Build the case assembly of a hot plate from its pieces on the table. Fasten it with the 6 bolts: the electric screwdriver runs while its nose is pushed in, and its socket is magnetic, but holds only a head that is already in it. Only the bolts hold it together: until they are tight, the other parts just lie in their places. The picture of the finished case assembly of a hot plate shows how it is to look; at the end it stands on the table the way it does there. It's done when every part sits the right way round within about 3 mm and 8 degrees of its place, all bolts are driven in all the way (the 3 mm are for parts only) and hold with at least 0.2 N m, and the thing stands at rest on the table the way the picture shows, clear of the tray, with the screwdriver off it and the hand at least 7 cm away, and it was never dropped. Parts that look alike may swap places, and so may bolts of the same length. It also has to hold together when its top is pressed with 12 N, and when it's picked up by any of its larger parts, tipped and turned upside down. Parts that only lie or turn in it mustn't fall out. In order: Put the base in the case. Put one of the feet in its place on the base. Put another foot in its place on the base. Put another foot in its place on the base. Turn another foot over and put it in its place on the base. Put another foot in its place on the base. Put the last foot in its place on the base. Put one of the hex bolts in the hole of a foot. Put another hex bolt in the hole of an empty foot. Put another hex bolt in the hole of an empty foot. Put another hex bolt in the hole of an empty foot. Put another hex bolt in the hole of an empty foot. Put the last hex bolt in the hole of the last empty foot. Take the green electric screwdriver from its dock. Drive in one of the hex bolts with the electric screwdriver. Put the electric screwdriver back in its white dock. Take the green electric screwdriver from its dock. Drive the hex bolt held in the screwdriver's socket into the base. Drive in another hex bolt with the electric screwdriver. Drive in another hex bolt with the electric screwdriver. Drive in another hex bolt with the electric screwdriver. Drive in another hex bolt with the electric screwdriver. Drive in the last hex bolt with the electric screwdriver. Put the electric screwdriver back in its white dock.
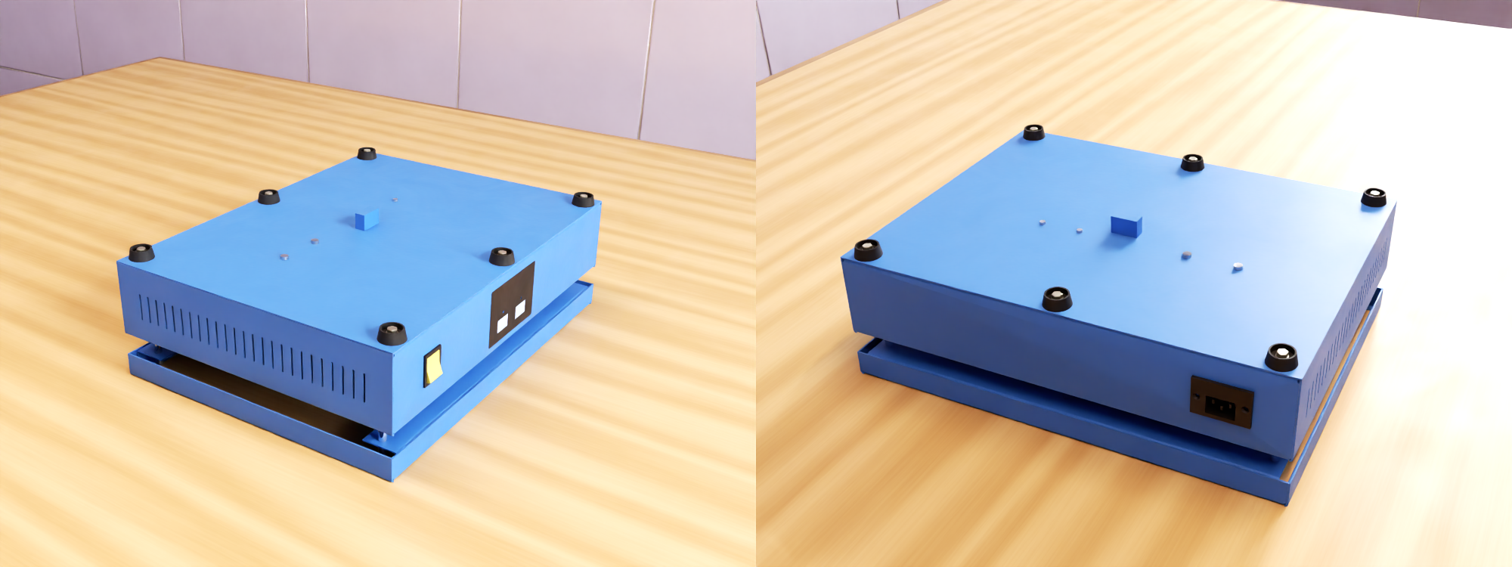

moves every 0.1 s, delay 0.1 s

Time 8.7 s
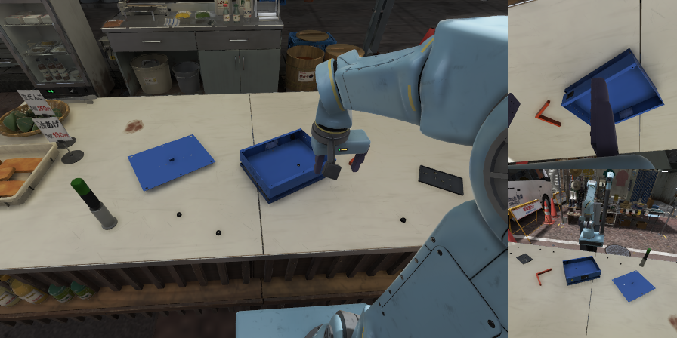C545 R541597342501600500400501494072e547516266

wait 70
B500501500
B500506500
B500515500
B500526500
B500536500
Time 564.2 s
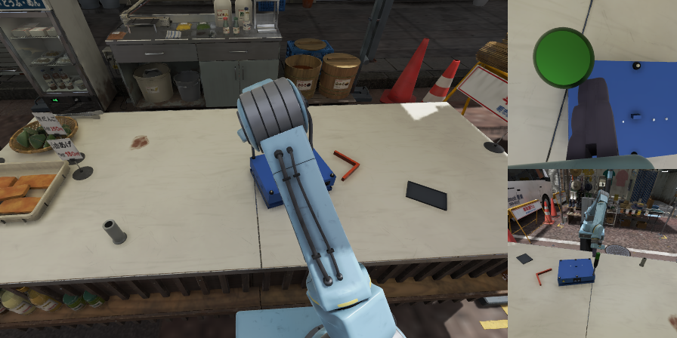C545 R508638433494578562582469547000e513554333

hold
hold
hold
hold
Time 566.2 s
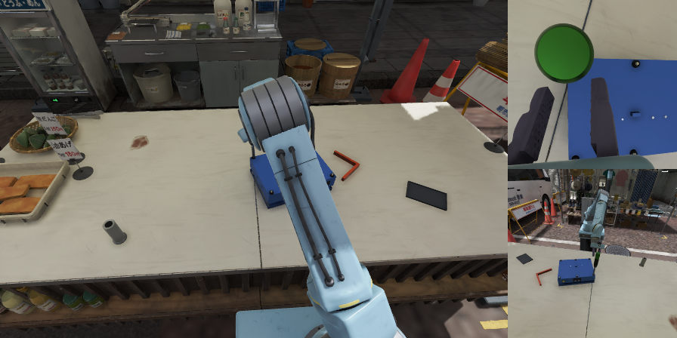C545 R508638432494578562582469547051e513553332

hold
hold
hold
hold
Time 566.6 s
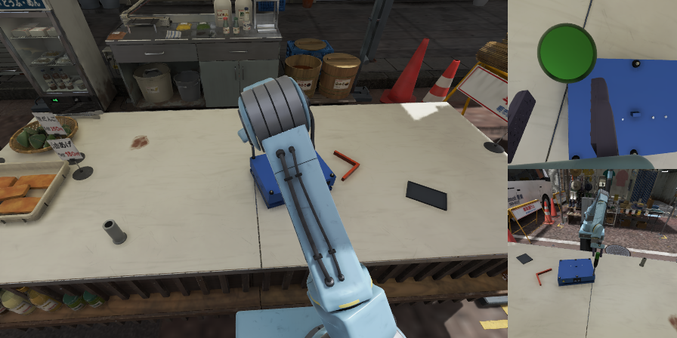C545 R508638432494578562582469547056e513553332

hold
hold
hold
hold
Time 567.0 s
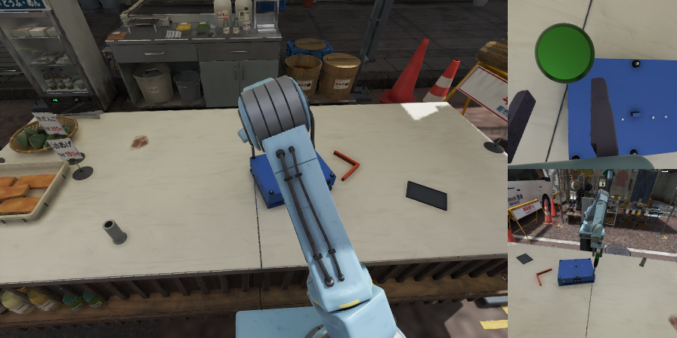C545 R508638432494578562582469547056e513553332

hold
hold
hold
Re501505497
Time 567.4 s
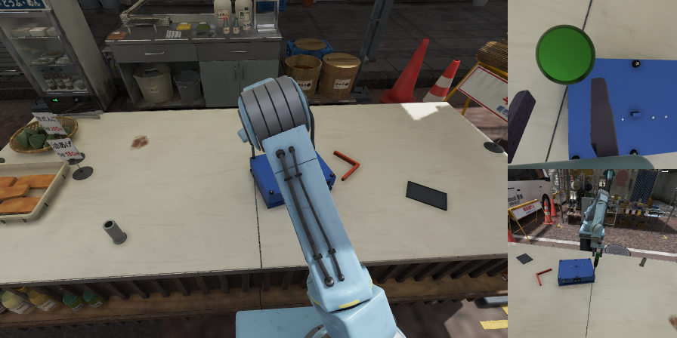C545 R508638432494578562582469547056e513553332

R500499500
Re499508494
Re498509494
Re497511494
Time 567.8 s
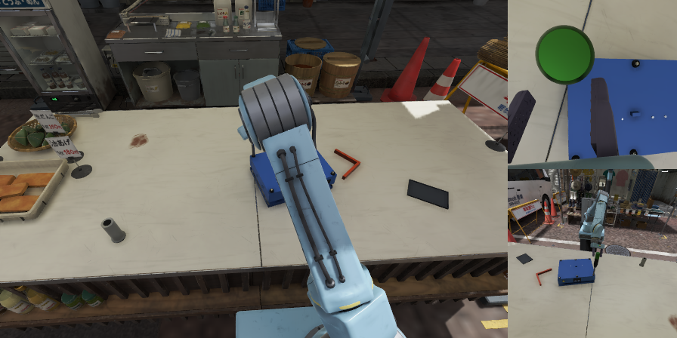C545 R508633432494578562582469547056e513552330

Re498511494
Re498512494
Re498514493
Re499514493
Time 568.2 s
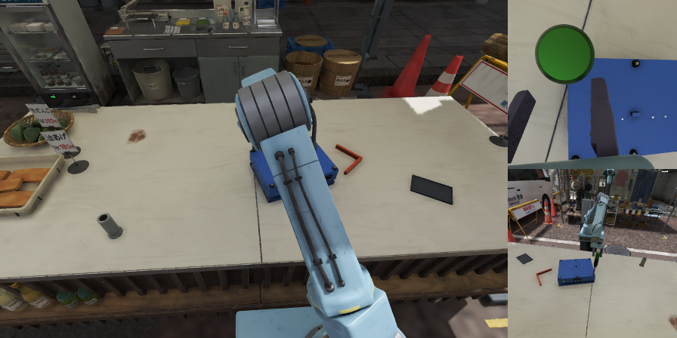C545 R508626432494578562582469547056e512550327

Re499516493
Re499516493
Re499517494
Re500517494
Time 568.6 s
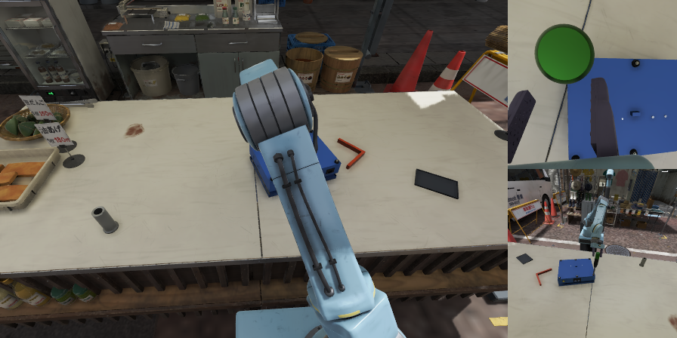C545 R508616432494578562582469547056e512548324

Re500518494
Re500518495
Re500518495
Re501518496
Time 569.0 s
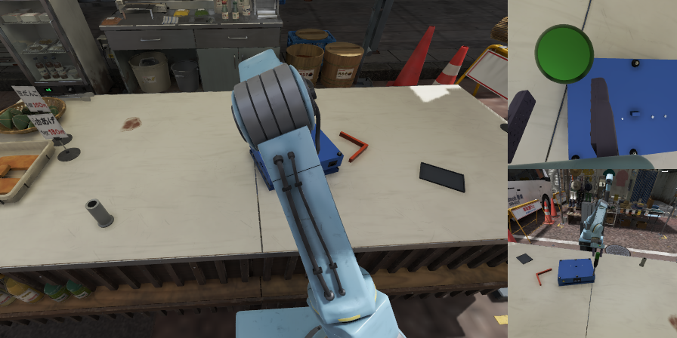C545 R508606432494578562582469547056e512545322

Re501517496
Re501517497
Re501516498
Re501515498
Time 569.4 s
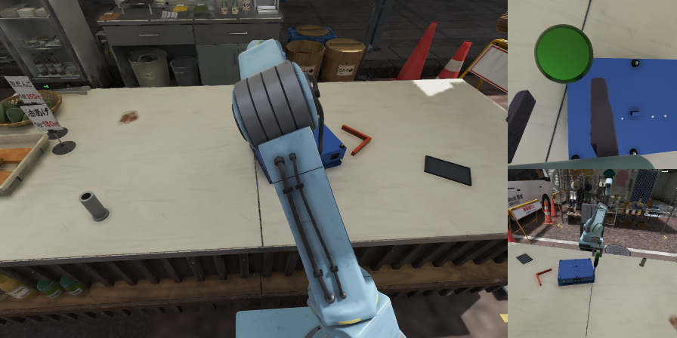C545 R509597432494578562582469547056e512544320

Re501514498
R500501500e501513499
hold
Re501509500
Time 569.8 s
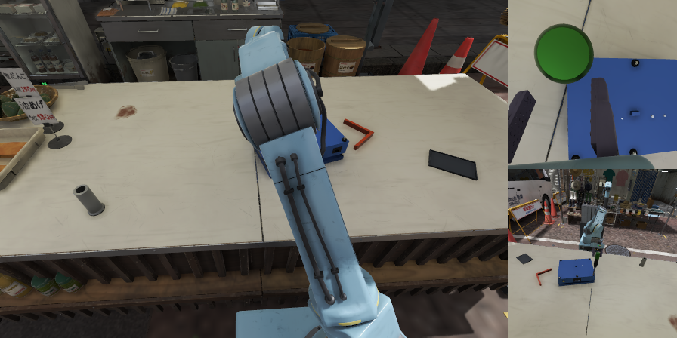C545 R508591432494578562583469547056e513542319

hold
Re501508500
hold
hold
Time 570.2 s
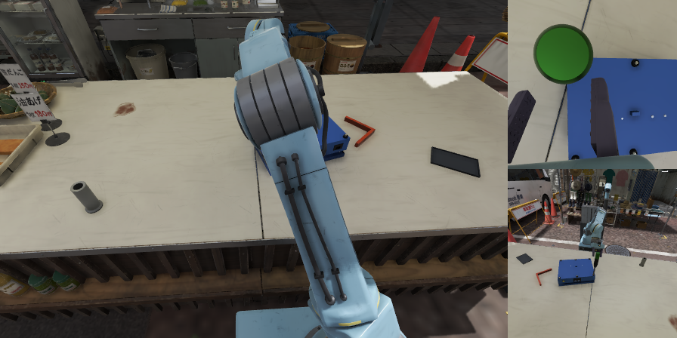C545 R509587432495578562583469547056e513542319

hold
R500501500
hold
hold
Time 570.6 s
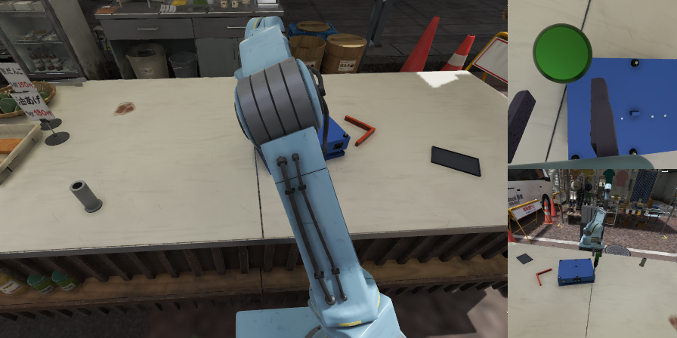C545 R509588432495578562583469547056e513542319

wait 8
R500500500500500500503
R500500502501501504500
R500501504502502508500
R501501506505503514495
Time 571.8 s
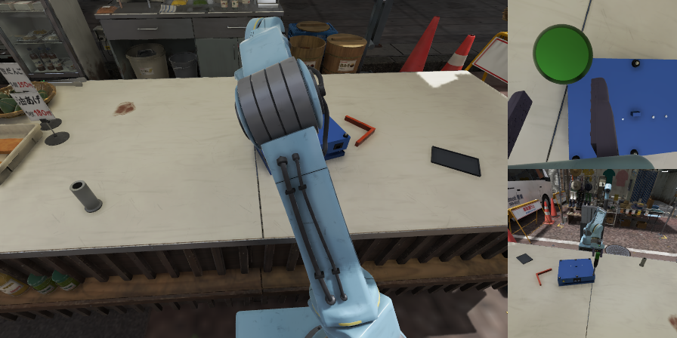C545 R508588433492577563584472546059e515541320

R501502509508505518500
R501501511509508517500
R498502511508510513500
R496502510505511508500
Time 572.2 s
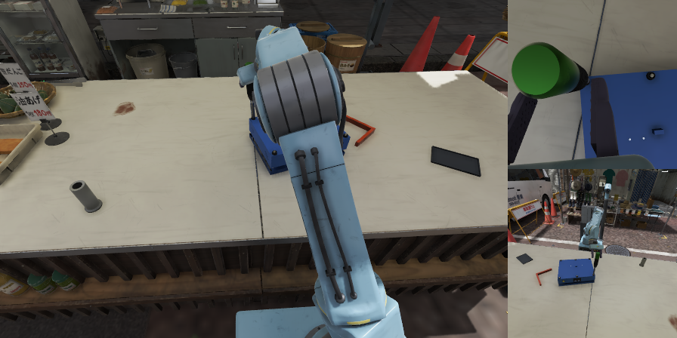C545 R508588437481567572593488535054e519540320

R496502509502510504500
R495502508501506502500
R497501506501503501500
R498501504
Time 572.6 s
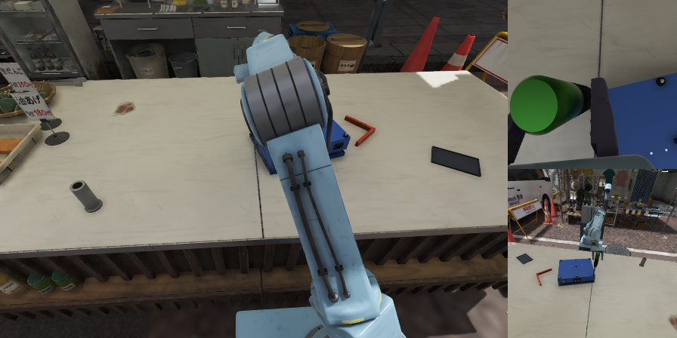C545 R507589441486563576597493524054e514543321

R498500502
R499500502
hold
hold
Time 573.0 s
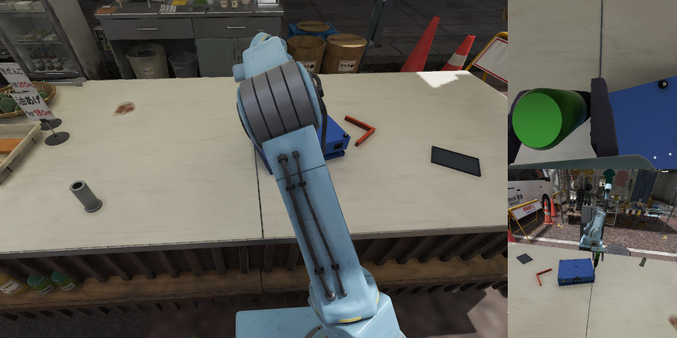C545 R506589442487563577597493523054e514544322

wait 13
R500500500500500500460
R498500499500500500460
R496501499500500500460
R496501500500500500462
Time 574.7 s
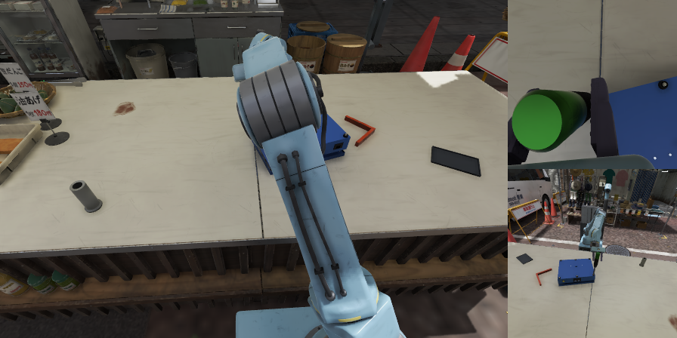C545 R505589441486563577597493523032e513544322

hold
hold
hold
hold
